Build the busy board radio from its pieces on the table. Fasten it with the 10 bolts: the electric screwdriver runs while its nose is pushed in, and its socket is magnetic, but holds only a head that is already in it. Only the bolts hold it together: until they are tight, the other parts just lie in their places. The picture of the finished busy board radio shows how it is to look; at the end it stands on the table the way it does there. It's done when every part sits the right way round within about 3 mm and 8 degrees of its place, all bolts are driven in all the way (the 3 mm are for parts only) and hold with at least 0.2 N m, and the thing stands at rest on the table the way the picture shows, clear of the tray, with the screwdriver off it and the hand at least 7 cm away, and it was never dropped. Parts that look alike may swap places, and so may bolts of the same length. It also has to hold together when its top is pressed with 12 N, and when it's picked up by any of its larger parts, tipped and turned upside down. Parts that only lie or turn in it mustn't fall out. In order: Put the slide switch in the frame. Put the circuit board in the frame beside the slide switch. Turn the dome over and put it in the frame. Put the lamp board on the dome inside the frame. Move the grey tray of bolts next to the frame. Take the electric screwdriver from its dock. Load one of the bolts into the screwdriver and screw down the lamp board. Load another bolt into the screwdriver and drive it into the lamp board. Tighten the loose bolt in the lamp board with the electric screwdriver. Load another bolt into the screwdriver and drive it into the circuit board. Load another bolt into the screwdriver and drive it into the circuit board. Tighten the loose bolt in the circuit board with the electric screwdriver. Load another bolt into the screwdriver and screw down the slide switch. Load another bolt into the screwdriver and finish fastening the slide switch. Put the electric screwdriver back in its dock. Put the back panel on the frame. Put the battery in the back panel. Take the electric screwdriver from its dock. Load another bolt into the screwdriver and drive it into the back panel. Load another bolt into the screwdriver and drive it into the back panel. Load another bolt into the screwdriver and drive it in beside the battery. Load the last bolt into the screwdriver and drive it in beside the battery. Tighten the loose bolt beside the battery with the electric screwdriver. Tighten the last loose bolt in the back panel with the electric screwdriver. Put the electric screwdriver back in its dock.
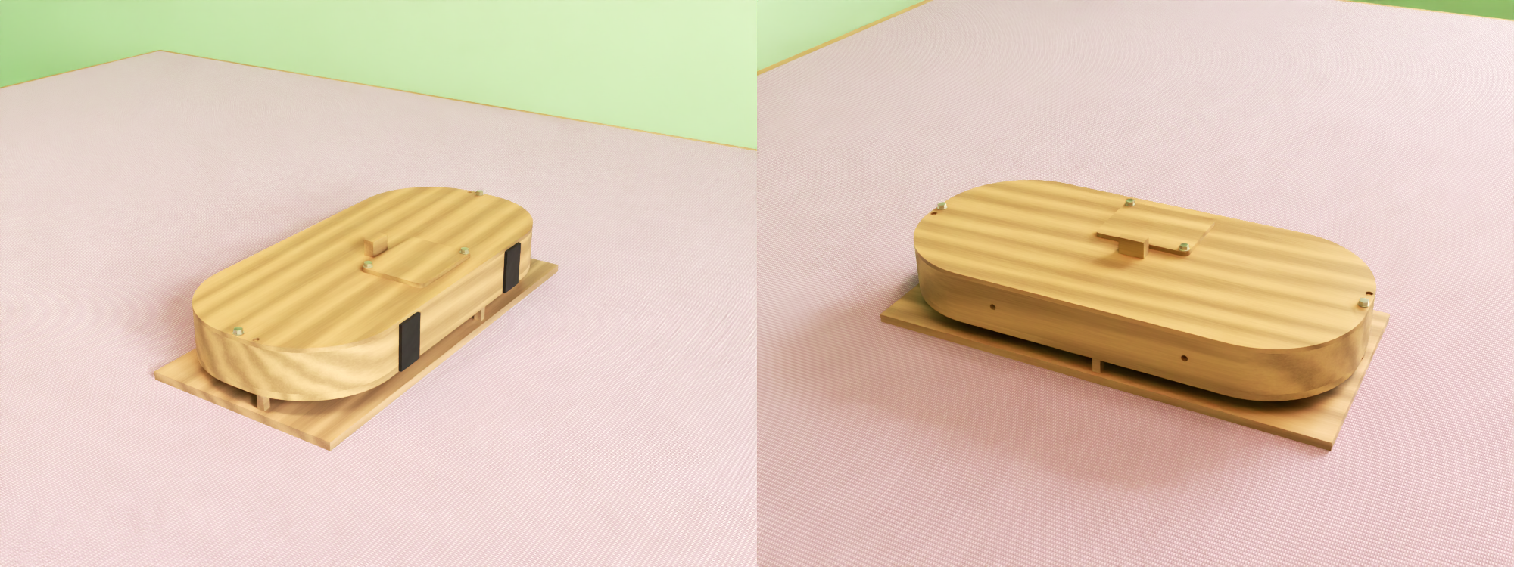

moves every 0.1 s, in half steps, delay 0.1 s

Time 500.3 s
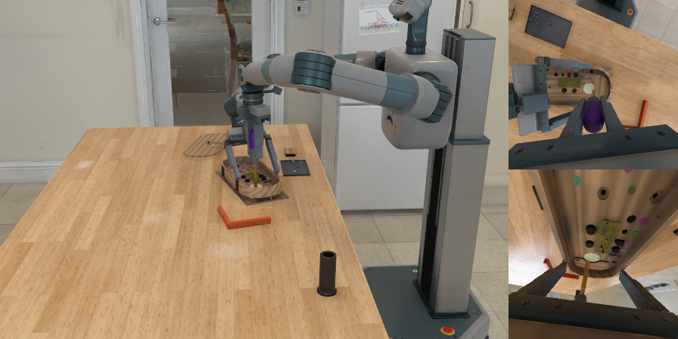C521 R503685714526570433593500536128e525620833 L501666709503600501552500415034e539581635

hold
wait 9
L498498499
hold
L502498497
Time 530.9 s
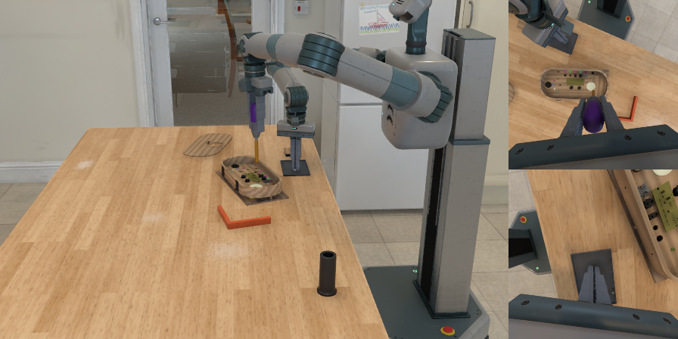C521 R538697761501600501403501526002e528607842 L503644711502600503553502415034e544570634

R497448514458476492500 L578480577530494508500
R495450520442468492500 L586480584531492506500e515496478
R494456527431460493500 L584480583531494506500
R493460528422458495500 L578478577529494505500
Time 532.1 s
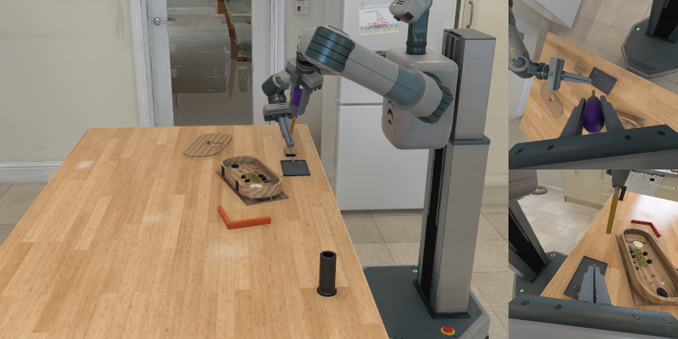C521 R534679772521563425404501473002e570628891 L538638746489588546559543432034e548566631

L503544532
L500544525e472518533
L497540521
L498528515
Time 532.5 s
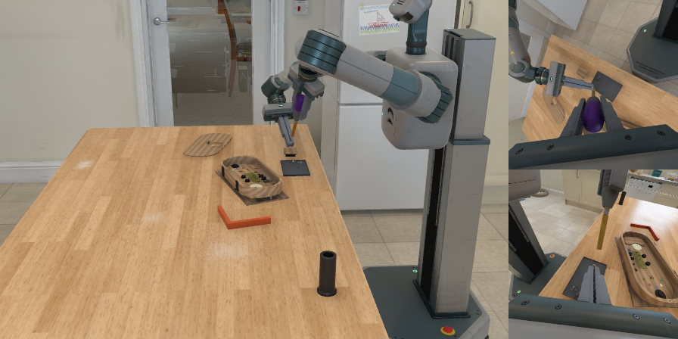C521 R534678772521562424404500473002e570628891 L539645753489586549559546433034e543569636

L499518511
hold
hold
hold
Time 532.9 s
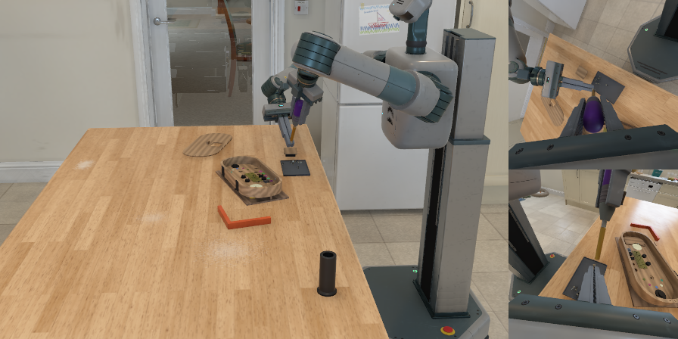C521 R534679772521562424404500472002e570628891 L538649755489586549559546433034e541571640

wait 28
L504500500500500500490
L505502503
L508504507
L508506509
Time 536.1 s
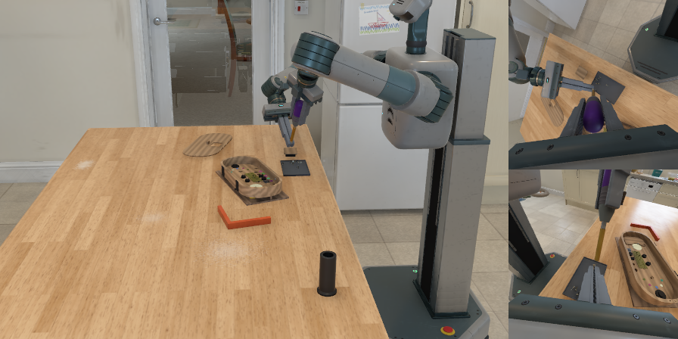C521 R534678772521562424404500472002e570628891 L538650756489586549559546433034e541571640

R501496498 L508508509
L505508507
L501508505
L501506503
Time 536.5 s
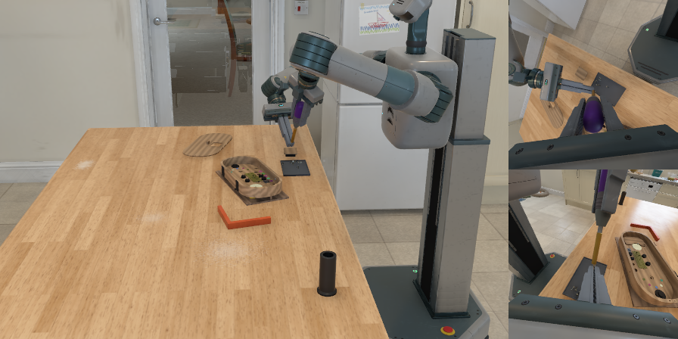C521 R534678772522562424404500472002e570628891 L539651758489586549559546433034e539571642

L501506503
L501508503
L500508504
L500508504
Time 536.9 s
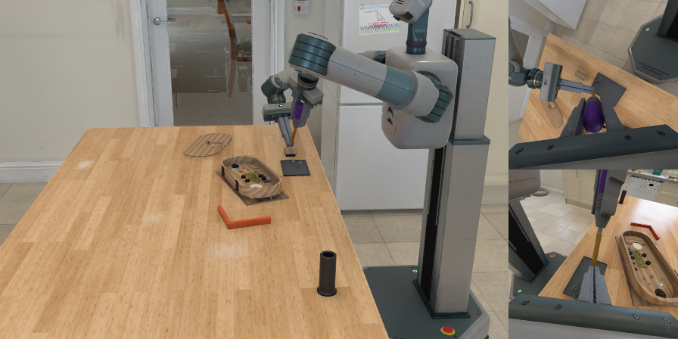C521 R534679773521562425404500473002e570628891 L539652758489586549559546433034e539572643

L501508503
L501508503502500501500
hold
R502494497
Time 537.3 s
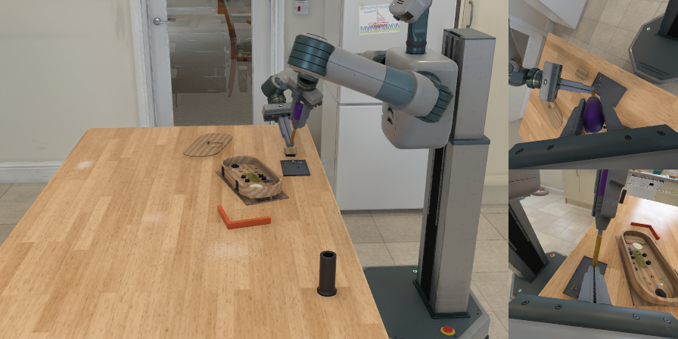C521 R534679773521563425404500473001e570628891 L538653759488586550559546434034e538573644

L503500499
L505494496
L505492496
L506492494e504494498
